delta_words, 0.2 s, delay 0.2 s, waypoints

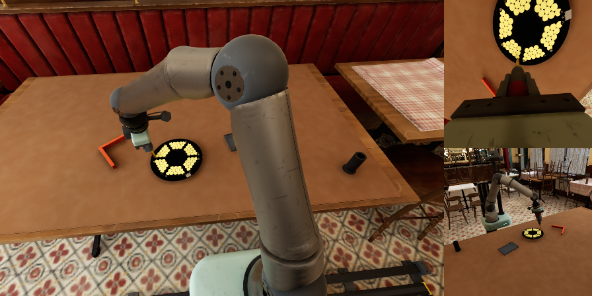R -266 526 455, -13 97 21, 35 24 -91, 30. Base. Camera 652, 0 77 64, 100 0 0

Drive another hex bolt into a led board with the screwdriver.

R down 4 near 13 tipaway 6 cw 1 close 30 B500499500
